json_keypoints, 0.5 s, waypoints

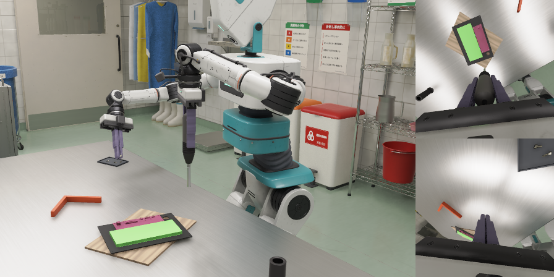R 523 -236 849, 9 62 -78, -94 -21 -28, 2. L 399 261 1029, 0 0 -100, -14 -99 0, 38. Base. Camera 831 1484 1400, -36 -89 -27, -93 37 1
{"right": {"points": [511.9, -310.6, 942.3, 532.8, -233.8, 851.9, 512.4, -238.4, 845.9]}, "left": {"points": [399.6, 261.1, 1149.5, 395.4, 232.6, 1029.4, 403.4, 289.9, 1029.5]}, "base": [0.0, 0.0, 0.000]}

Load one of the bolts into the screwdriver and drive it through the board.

{"right": {"points": [502.3, -202.3, 909.1, 527.2, -97.5, 855.2, 507.5, -96.3, 852.1]}, "left": {"points": [444.3, 183.5, 1161.8, 440.9, 160.0, 1041.8, 447.5, 207.4, 1041.9]}, "base": [0.0, 0.1, 0.000]}
